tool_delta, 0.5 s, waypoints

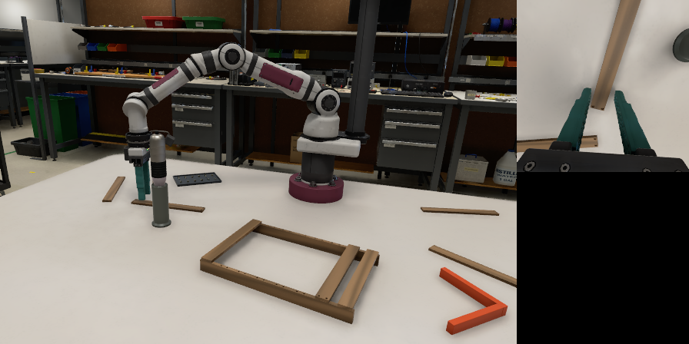R -309 394 993, 3 100 -1, -3 -1 -100, 34. Camera 428, 1 31 95, 100 -3 0

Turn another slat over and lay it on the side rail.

R469494515500497521500
